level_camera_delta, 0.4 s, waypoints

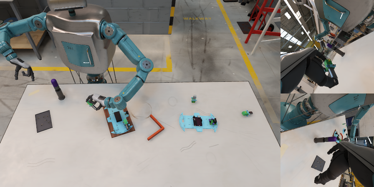R -757 938 909, -12 85 -51, 99 17 4, 58, tips 15 -3 124, 15 96 126, 6 43 74. L -315 1030 763, -60 80 2, 72 56 -41, 43, tips 16 -7 124, 16 -87 125, 6 -45 63. Base. Camera 1148, -1 77 64, 100 1 0

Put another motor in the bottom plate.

R500500500500500500499t500501500m500500500 L567522499465537491485t501483499i501515499m500500501
